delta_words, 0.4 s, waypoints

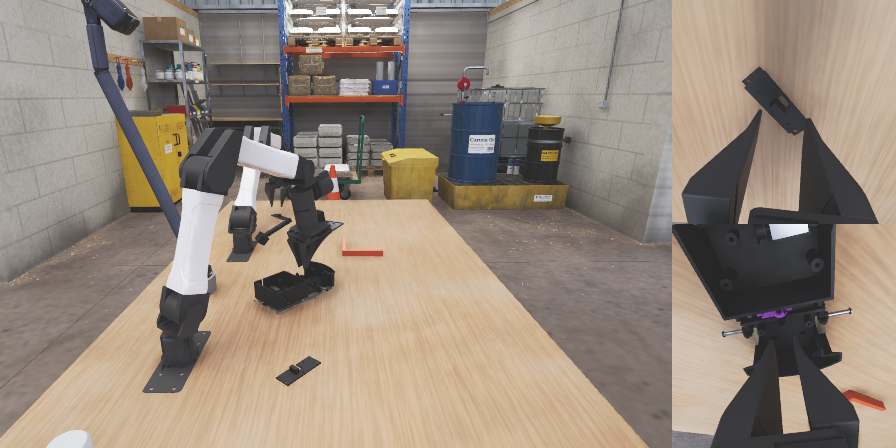R -90 417 1001, 15 98 16, -72 -1 70, 18. L -253 437 1701, 3 100 -1, -99 3 17, 39. Camera 498, 0 30 96, 100 1 0

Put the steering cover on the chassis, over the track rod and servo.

R right 15 up 5 near 28 tipnear 1 cw 4 tipleft 1 L left 3 down 9 away 4 tipaway 2 cw 10 tipright 1 close 3
